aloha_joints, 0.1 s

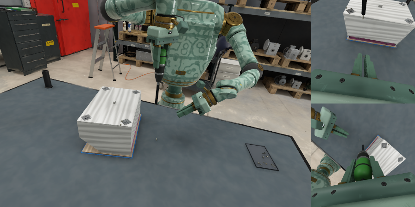R joints 99 25 -79 80 139 -130 52, 527 -133 387, -1 1 -100, 77 -64 -1, 35. L joints 54 22 -63 78 107 -62 137, 509 -25 172, 4 -79 -62, -100 2 -9, 7. Torso joints 383. Base. Camera 1129 -148 574, -86 2 -51, -4 99 10
[0.943, 0.379, -1.091, 1.365, 1.874, -1.086, 2.390, 0.07, 1.721, 0.440, -1.371, 1.397, 2.419, -2.266, 0.915, 0.31, 0.383, 0.000, 0.000, 0.000]

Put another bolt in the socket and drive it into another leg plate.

[0.987, 0.467, -1.130, 1.424, 1.801, -1.142, 2.418, 0.08, 1.709, 0.470, -1.341, 1.270, 2.391, -2.304, 0.777, 0.23, 0.383, 0.000, 0.000, 0.000]
